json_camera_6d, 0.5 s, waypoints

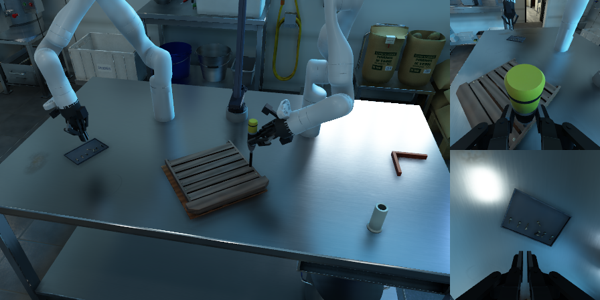R -544 -57 1394, 17 80 58, 25 -61 75, 6. L 106 -41 1261, -77 30 57, 33 -58 75, 31. Camera 914, 0 -79 -61
{"right": {"position": [-0.544, -0.057, 1.394], "rotation": [-0.954, -0.021, 0.300, 0.251, -0.606, 0.755], "gripper": 0.006}, "left": {"position": [0.106, -0.041, 1.261], "rotation": [-0.551, -0.762, -0.342, 0.331, -0.575, 0.748], "gripper": 0.031}}

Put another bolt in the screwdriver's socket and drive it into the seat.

{"right": {"position": [-0.558, -0.030, 1.396], "rotation": [-0.844, -0.295, 0.448, 0.535, -0.535, 0.654], "gripper": 0.008}, "left": {"position": [0.107, -0.038, 1.261], "rotation": [-0.556, -0.757, -0.343, 0.323, -0.577, 0.750], "gripper": 0.000}}
